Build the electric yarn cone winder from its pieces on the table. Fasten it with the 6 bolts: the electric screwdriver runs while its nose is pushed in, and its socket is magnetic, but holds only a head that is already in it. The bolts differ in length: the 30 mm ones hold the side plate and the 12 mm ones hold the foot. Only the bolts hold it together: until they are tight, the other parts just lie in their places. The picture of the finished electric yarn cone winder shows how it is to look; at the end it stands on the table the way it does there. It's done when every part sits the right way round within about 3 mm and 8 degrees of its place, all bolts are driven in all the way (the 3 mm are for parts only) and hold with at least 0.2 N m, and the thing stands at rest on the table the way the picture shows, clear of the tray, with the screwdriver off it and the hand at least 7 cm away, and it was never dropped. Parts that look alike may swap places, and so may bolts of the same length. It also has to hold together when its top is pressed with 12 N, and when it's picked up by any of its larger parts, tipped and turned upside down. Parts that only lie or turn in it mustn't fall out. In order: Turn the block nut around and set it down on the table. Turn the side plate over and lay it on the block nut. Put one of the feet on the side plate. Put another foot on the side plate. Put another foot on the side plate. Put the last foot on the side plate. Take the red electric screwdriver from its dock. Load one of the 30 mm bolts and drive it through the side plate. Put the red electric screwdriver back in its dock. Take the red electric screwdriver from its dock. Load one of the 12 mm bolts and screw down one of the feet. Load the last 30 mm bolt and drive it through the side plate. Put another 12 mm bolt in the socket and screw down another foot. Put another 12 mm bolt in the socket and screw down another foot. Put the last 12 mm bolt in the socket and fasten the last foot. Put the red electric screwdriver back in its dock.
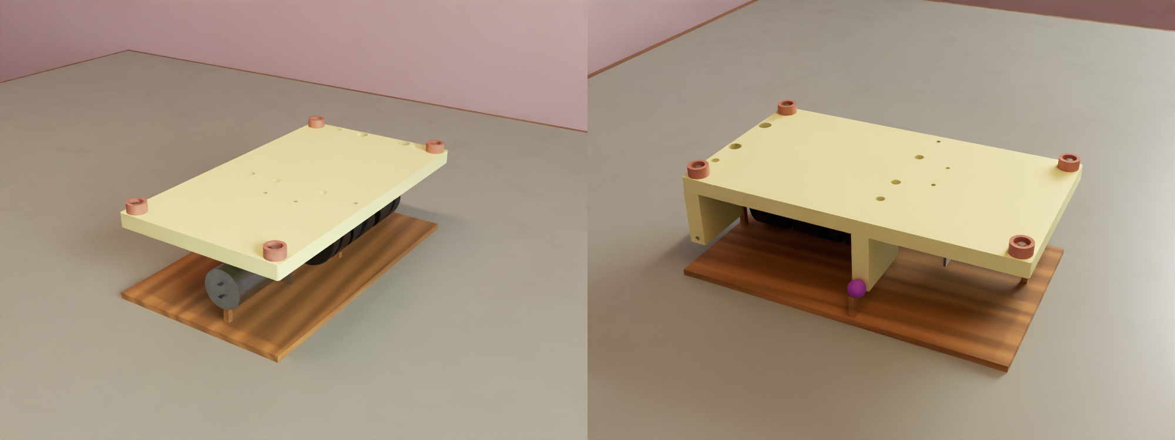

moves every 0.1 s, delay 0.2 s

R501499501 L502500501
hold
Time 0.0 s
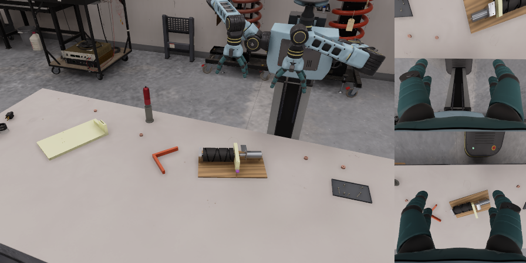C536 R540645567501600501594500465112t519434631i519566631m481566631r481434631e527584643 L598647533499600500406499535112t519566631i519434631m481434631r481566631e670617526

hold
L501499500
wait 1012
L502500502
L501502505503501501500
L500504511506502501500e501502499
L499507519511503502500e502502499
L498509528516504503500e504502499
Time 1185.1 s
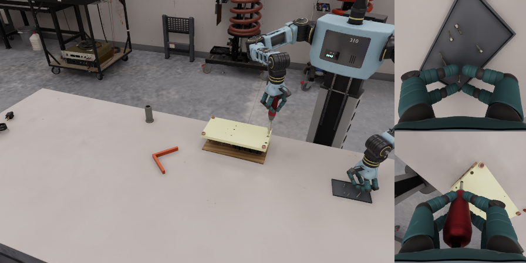C536 R582670525505600503409506458007t519487628i519511628m481511628r481488628e572628599 L668730464497600499469500595004t519510609i519490609m481490609r481510609e736646492

Ri502489495m502492497r502511495
Ri502489495m502492496r502511495
Ri502489495m502492496r502511495
Ri502489495m502492496r502511495
Ri502489495m502492497r502511495
Ri502489495m502492497r502511495
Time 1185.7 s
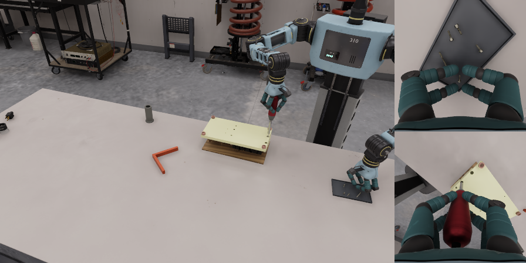C536 R582670525505600503409506458007t519487628i519511628m481511628r481488628e572628599 L668730464497600499469500595004t519510609i519490609m481490609r481510609e736646492

Ri502489495m502492497r502511495
Ri502489495m502492496r502511495
Ri502489495m502492496r502511495
Ri502489495m502492496r502511495
Ri502489495m502492497r502511495
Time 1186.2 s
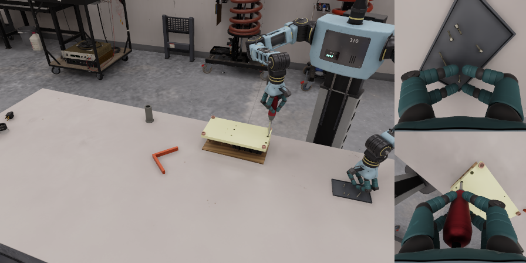C536 R582670525505600503409506458007t519487628i519511628m481511628r481488628e572628599 L668730464497600499469500595004t519510609i519490609m481490609r481510609e736646492

Ri502489495m502492497r502511495
Ri502489495m502492497r502511495
Ri502489495m502492496r502511495
Ri502489495m502492496r502511495
Ri502489495m502492496r502511495
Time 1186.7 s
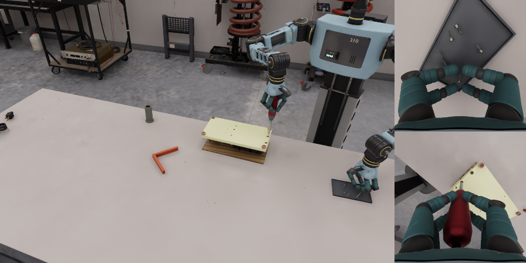C536 R582670525505600503409506458007t519487628i519511628m481511628r481488628e572628599 L668730464497600499469500595004t519510609i519490609m481490609r481510609e736646492

Ri502489495m502492497r502511495
Ri502489495m502492497r502511495
Ri502489495m502492497r502511495
Ri502489495m502492496r502511495
Ri502489495m502492496r502511495
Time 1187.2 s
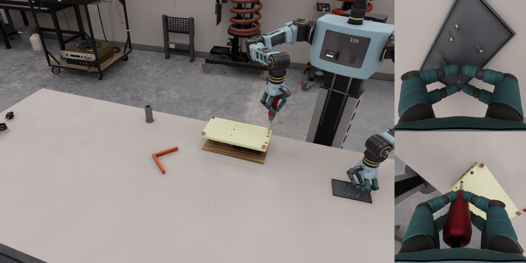C536 R582670525505600503409506458007t519487628i519511628m481511628r481488628e572628599 L668730464497600499469500595004t519510609i519490609m481490609r481510609e736646492

Ri502489495m502492496r502511495
Ri502489495m502492497r502511495
Ri502489495m502492497r502511495
Ri502489495m502492497r502511495
Ri502489495m502492496r502511495
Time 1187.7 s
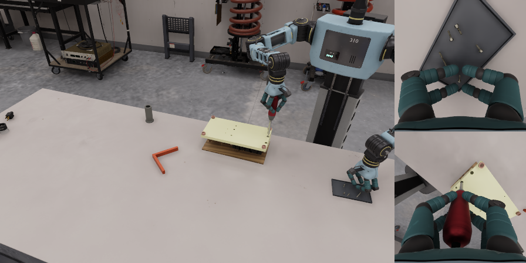C536 R582670525505600503409506458007t519487628i519511628m481511628r481488628e572628599 L668730464497600499469500595004t519510609i519490609m481490609r481510609e736646492

Ri502489495m502492496r502511495
Ri502489495m502492496r502511495
Ri502489495m502492497r502511495
Ri502489495m502492497r502511495
Ri502489495m502492497r502511495
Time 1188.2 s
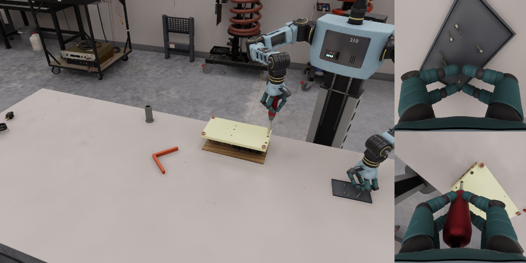C536 R582670525505600503409506458007t519487628i519511628m481511628r481488628e572628599 L668730464497600499469500595004t519510609i519490609m481490609r481510609e736646492

Ri502489495m502492496r502511495
Ri502489495m502492496r502511495
Ri502489495m502492496r502511495
Ri502489495m502492496r502511495
Ri502489495m502492497r502511495
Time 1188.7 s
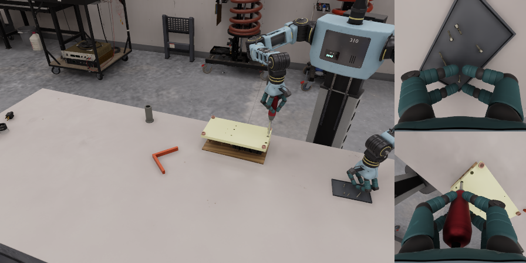C536 R582670525505600503409506458007t519487628i519511628m481511628r481488628e572628599 L668730464497600499469500595004t519510609i519490609m481490609r481510609e736646492

Ri502489495m502492497r502511495
Ri502489495m502492497r502511495
Ri502489495m502492496r502511495
Ri502489495m502492496r502511495
Ri502489495m502492496r502511495
Ri502489495m502492497r502511495
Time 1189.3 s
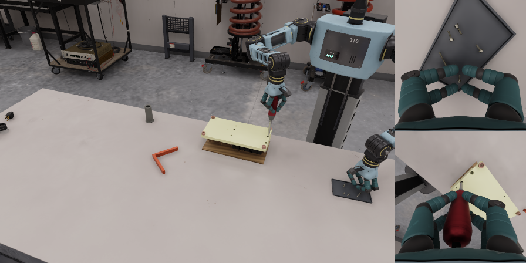C536 R582670525505600503409506458007t519487628i519511628m481511628r481488628e572628599 L668730464497600499469500595004t519510609i519490609m481490609r481510609e736646492

Ri502489495m502492497r502511495
Ri502489495m502492497r502511495
Ri502489495m502492496r502511495
Ri502489495m502492496r502511495
Ri502489495m502492496r502511495
Ri502489495m502492496r502511495
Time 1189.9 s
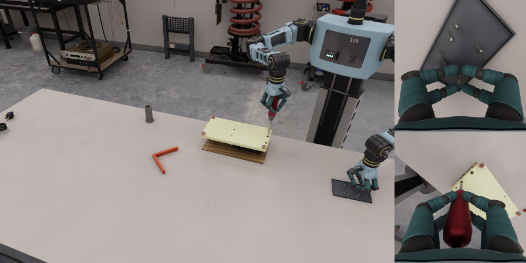C536 R582670525505600503409506458007t519487628i519511628m481511628r481488628e572628599 L668730464497600499469500595004t519510609i519490609m481490609r481510609e736646492

Ri502489495m502492497r502511495
Ri502489495m502492497r502511495
Ri502489495m502492497r502511495
Ri502489495m502492496r502511495
Ri502489495m502492496r502511495
Ri502489495m502492496r502511495
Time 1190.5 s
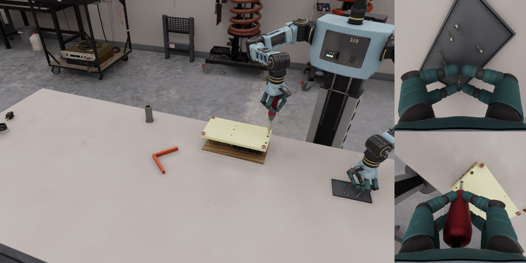C536 R582670525505600503409506458007t519487628i519511628m481511628r481488628e572628599 L668730464497600499469500595004t519510609i519490609m481490609r481510609e736646492

Ri502489495m502492497r502511495
Ri502489495m502492497r502511495
Ri502489495m502492497r502511495
Ri502489495m502492496r502511495
Ri502489495m502492496r502511495
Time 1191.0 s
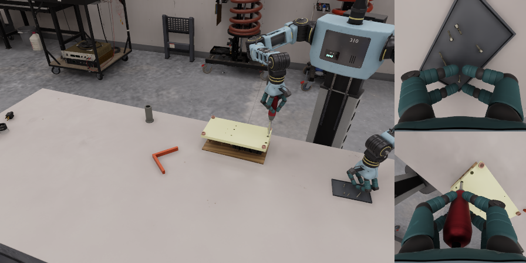C536 R582670525505600503409506458007t519487628i519511628m481511628r481488628e572628599 L668730464497600499469500595004t519510609i519490609m481490609r481510609e736646492

Ri502489495m502492496r502511495
Ri502489494m502492496r502511495
Ri502489494m502492496r502511495
Ri502489495m502492497r502511495
Ri502489495m502492497r502511495
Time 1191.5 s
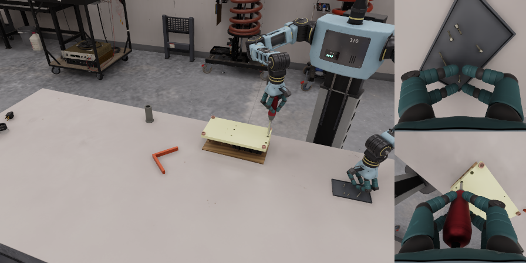C536 R582670525505600503409506458007t519487628i519511628m481511628r481488628e572628599 L668730464497600499469500595004t519510609i519490609m481490609r481510609e736646492

Ri502489495m502492497r502511495
Ri502489495m502492496r502511495
Ri502489495m502492496r502511495
Ri502489495m502492496r502511495
Ri502489495m502492497r502511495
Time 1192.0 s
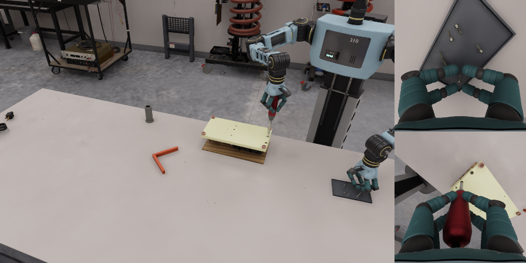C536 R582670525505600503409506458007t519487628i519511628m481511628r481488628e572628599 L668730464497600499469500595004t519510609i519490609m481490609r481510609e736646492

Ri502489495m502492497r502511495
Ri502489495m502492497r502511495
Ri502489495m502492496r502511495
Ri502489495m502492496r502511495
Ri502489495m502492496r502511495
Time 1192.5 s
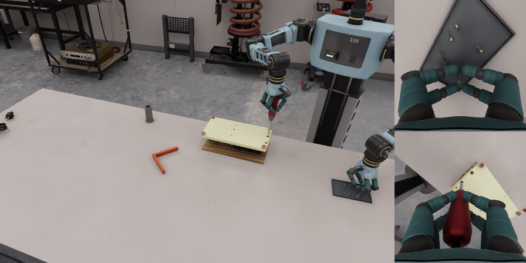C536 R582670525505600503409506458007t519487628i519511628m481511628r481488628e572628599 L668730464497600499469500595004t519510609i519490609m481490609r481510609e736646492

Ri502489495m502492497r502511495
Ri502489495m502492497r502511495
Ri502489495m503492497r502511495
Ri502489495m503492496r502511495
Ri502489495m503492496r502511495
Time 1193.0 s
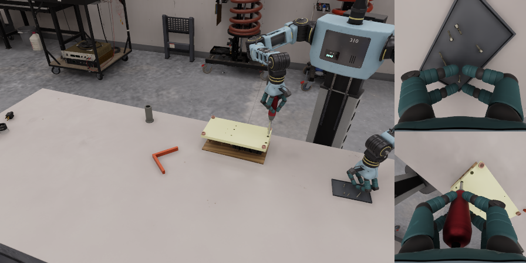C536 R582670525505600503409506458007t519487628i519511628m481511628r481488628e572628599 L668730464497600499469500595004t519510609i519490609m481490609r481510609e736646492

Ri502489495m503492496r502511495
Ri502489495m503492497r503511495
Ri502489495m503492497r503511495
Ri502489495m503492497r503511495
Ri502489495m503492496r503511495
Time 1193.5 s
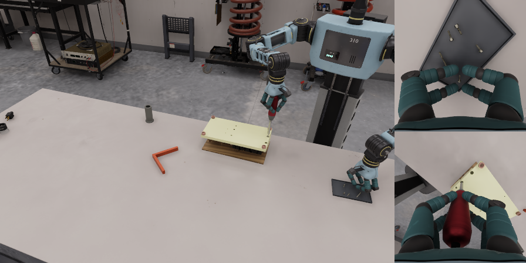C536 R582670525505600503409506458007t519487628i519511628m481511628r481488628e572628599 L668730464497600499469500595004t519510609i519490609m481490609r481510609e736646492

Ri502489495m503492496r503511495
Ri502489495m503492496r503511495
Ri502489495m503492497r503511495
Ri503489495m503492497r503511495
Ri503489495m503492497r503511495
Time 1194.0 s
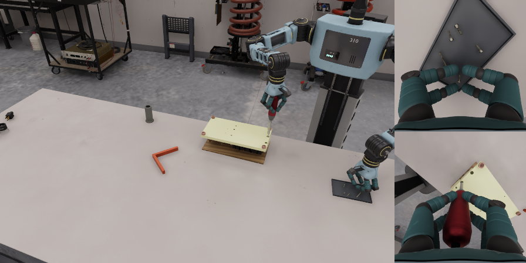C536 R582670525505600503409506458007t519487628i519511628m481511628r481488628e572628599 L668730464497600499469500595004t519510609i519490609m481490609r481510609e736646492

Ri503489495m503492496r503511495
Ri503489495m503492496r503511495
Ri503489495m503492496r503511495
Ri503489495m503492497r503511495
Ri503489495m503492497r503511495
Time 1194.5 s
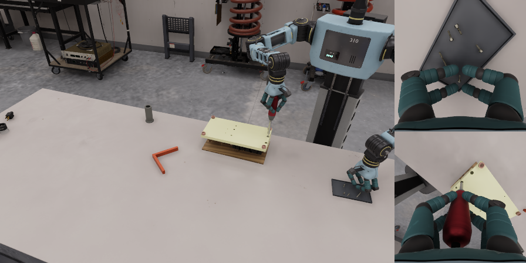C536 R582670525505600503409506458007t519487628i519511628m481511628r481488628e572628599 L668730464497600499469500595004t519510609i519490609m481490609r481510609e736646492

Ri503489495m503492497r503511495
Ri503489495m503492496r503511495
Ri503489495m503492496r503511495
Ri503489495m503492496r503511495
Ri503489495m503492496r503511495
Ri503489495m503492497r503511495
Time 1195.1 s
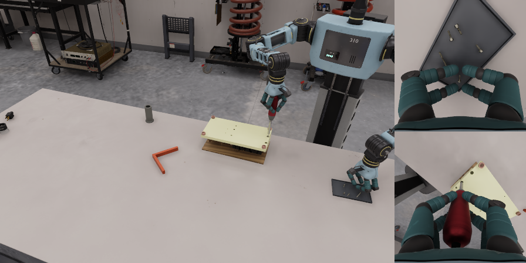C536 R582670525505600503409506458007t519487628i519511628m481511628r481488628e572628599 L668730464497600499469500595004t519510609i519490609m481490609r481510609e736646492

Ri503489495m503492497r503511495
Ri503489495m503492497r503511495
Ri503489495m503492496r503511495
Ri503489495m503492496r503511495
Ri503489495m503492496r503511495
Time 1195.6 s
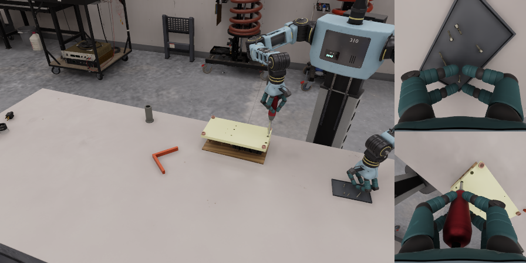C536 R582670525505600503409506458007t519487628i519511628m481511628r481488628e572628599 L668730464497600499469500595004t519510609i519490609m481490609r481510609e736646492

Ri503489495m503492496r503511495
Ri503489495m503492497r503511496
Ri503489495m503492497r503511496
Ri503489495m503492497r503511495
Ri503489495m503492497r503511495
Ri503489495m503492496r503511495
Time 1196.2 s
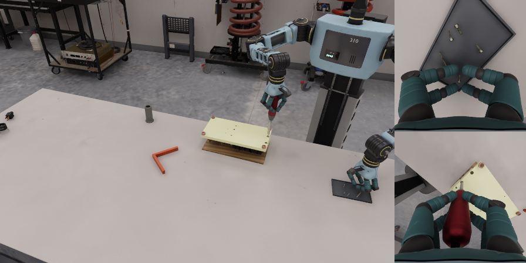C536 R582670525505600503409506458007t519487628i519511628m481511628r481488629e572628599 L668730464497600499469500595004t519510609i519490609m481490609r481510609e736646492

Ri503489495m503492496r503511495
Ri503489495m503492496r503511495
Ri503489495m503492497r503511495
Ri503489495m503492497r503511495
Ri503489495m503492496r503511494
Ri503489495m503492496r503511495
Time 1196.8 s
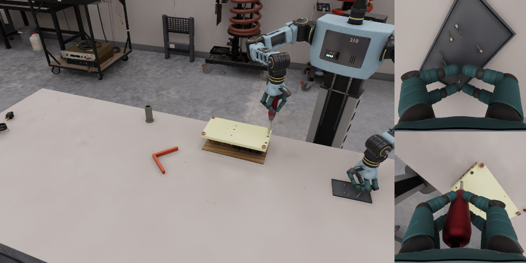C536 R582670525505600503409506458007t519487628i519511628m481511628r481488629e572628599 L668730464497600499469500595004t519510609i519490609m481490609r481510609e736646492

Ri503489495m503492496r503511495
Ri503489495m503492497r503511495
Ri503489495m503492497r503511495
Ri503489495m503492497r503511495
Ri503489495m503492496r503511495
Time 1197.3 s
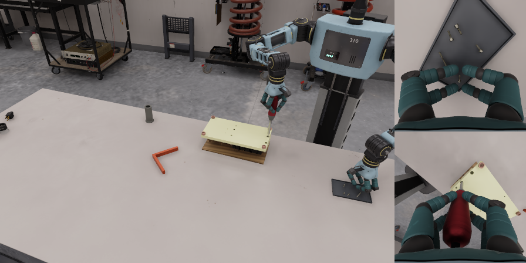C536 R582670525505600503409506458007t519487628i519511628m481511628r481488628e572628599 L668730464497600499469500595004t519510609i519490609m481490609r481510609e736646492

Ri503489495m503492496r503511495
Ri503489495m503492496r503511495
Ri503489495m503492496r503511495
Ri503490495m503492497r503511495
Ri503490495m503492497r503511495
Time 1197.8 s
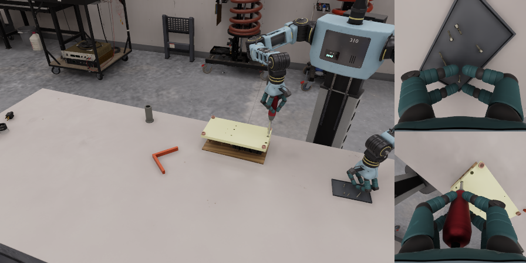C536 R582670525505600503409506458007t519487628i519511628m481511628r481488628e572628599 L668730464497600499469500595004t519510609i519490609m481490609r481510609e736646492

Ri503489495m503492497r503511495
Ri503489495m503492496r503511495
Ri503489495m503492496r503511495
Ri503490495m503492496r503511495
Ri503490495m503492496r503511494
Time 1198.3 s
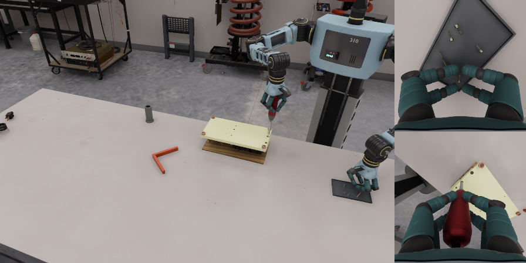C536 R582670525505600503409506458007t519487628i519511628m481511628r481488628e572628599 L668730464497600499469500595004t519510609i519490609m481490609r481510609e736646492

Ri503490495m503492496r503511494
Ri503490495m503492496r503511494
Ri503490495m503492496r503511495
Ri503490495m503492496r503511495
Ri503489495m503492497r503511495
Ri503489495m503492497r503511495
Ri503490495m503492497r503511495
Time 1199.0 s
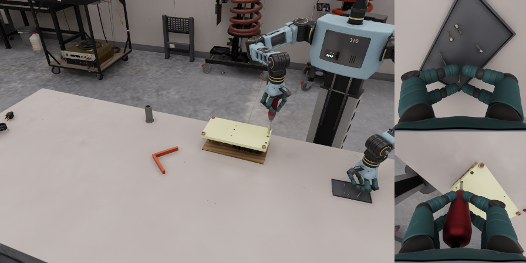C536 R582670525505600503409506458007t519487628i519511628m481511628r481488628e572628599 L668730464497600499469500595004t519510609i519490609m481490609r481510609e736646492

Ri503490495m503492496r503511495
Ri503489495m503492496r503511495
Ri503489495m503492496r503511495
Ri503489495m503492497r503511495
Ri503490495m503492497r503511495
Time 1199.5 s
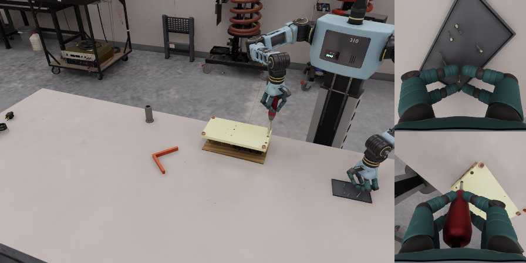C536 R582670525505600503409506458007t519487628i519511628m481511628r481488628e572628599 L668730464497600499469500595004t519510609i519490609m481490609r481510609e736646492

Ri503490495m503492497r503511495
Ri503489495m503492496r503511495
Ri503489495m503492496r503511495
Ri503489495m503492496r503510495
Ri503489495m503492497r503511495
Ri503489495m503492497r503511495
